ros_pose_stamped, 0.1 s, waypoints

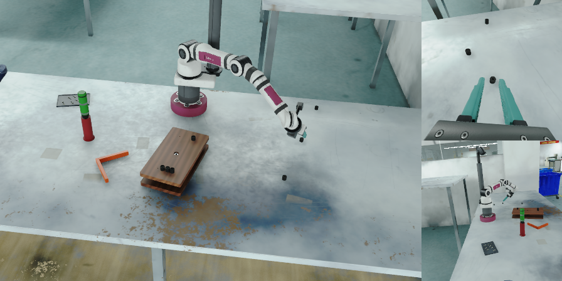R 204 501 55, -63 31 -71, 45 89 0, 30. Camera 1758 244 1191, -79 -6 -62, -11 99 4
pose: {position: {x: 0.2042, y: 0.5013, z: 0.0550}, orientation: {x: -0.213, y: -0.901, z: -0.087, w: 0.369}}
gripper: {position: 0.0303}

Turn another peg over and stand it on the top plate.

pose: {position: {x: 0.2008, y: 0.5073, z: 0.0544}, orientation: {x: -0.227, y: -0.896, z: -0.092, w: 0.370}}
